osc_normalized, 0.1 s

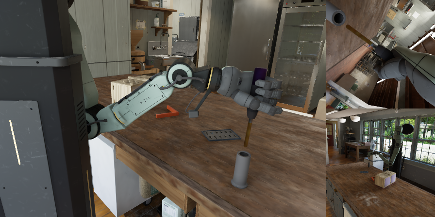R -143 -616 277, -77 -64 -10, 64 -76 -9, 0, tips 44 75 124, 27 48 79, 7 48 78, -13 44 73. Base. Camera -622 -312 425, 95 -3 -32, -3 -100 2

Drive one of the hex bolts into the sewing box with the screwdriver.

[0.020, -0.035, 0.003, 0.037, -0.055, 0.000, 1.00, 0.000, 0.000, 0.000, 0.000, 0.000, 0.000, 0.000, 0.000, 0.000, 0.000, 0.000, 0.000, 0.000, 0.000, 0.000]
